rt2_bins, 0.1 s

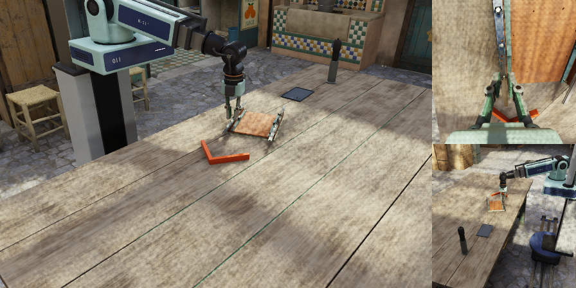R 526 150 59, 0 0 -100, 92 38 -1, 15. Base. Camera 1292 -750 610, -60 63 -50, 73 68 0

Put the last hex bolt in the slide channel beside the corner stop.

0 128 128 128 128 128 128 210 128 128 128
